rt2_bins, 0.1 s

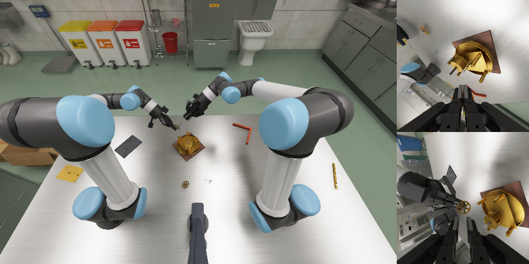R 507 47 211, -35 71 -61, 4 -64 -77, 15. L 474 134 156, -35 -70 -63, 83 8 -55, 1. Camera -86 -1 856, 60 -1 -80, -2 -100 0

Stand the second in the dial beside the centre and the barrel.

0 128 128 128 128 128 128 212 128 128 128 128 127 128 255
